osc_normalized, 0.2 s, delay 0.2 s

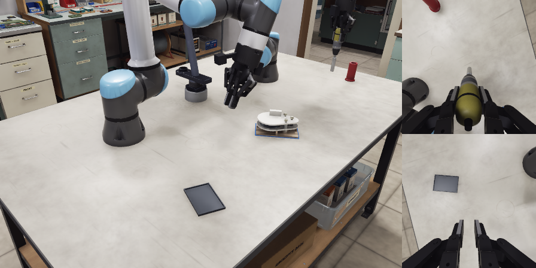R 443 -291 227, -9 -34 -94, -95 31 -2, 18. L 405 424 274, 0 1 -100, 89 -46 -1, 33. Camera 1019 -997 628, -61 62 -50, 71 71 0

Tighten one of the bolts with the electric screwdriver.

[-0.020, -0.258, 0.100, 0.161, -0.056, -0.003, 0.57, 0.012, -0.271, -0.021, -0.001, -0.009, -0.059, 0.46]
